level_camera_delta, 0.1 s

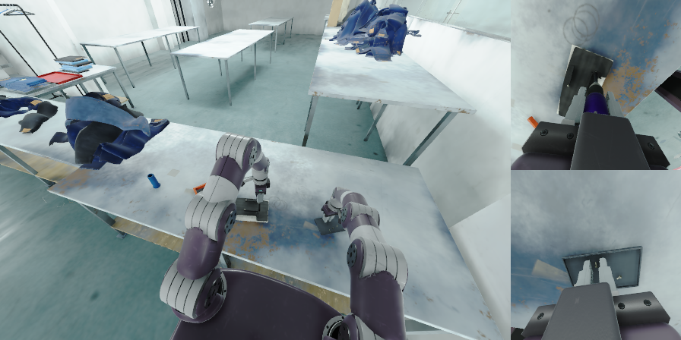R 397 864 469, 0 100 -1, 97 0 23, 16. L 21 704 507, 0 100 0, 9 0 -100, 37. Base. Camera 889, 0 71 70, 100 0 0

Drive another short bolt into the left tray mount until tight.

R500503500500500500500 L497506500500500500463 B500500500
